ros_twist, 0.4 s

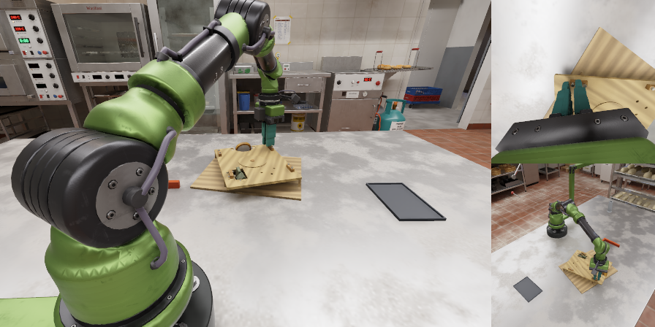R 533 -217 60, 0 -1 -100, -89 -45 0, 11. Camera -174 -122 314, 90 -2 -43, -3 -100 -1

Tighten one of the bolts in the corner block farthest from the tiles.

twist: {linear: {x: 0.000, y: 0.000, z: 0.000}, angular: {x: 0.00, y: 0.00, z: 0.00}}
gripper: {position: 0.004}
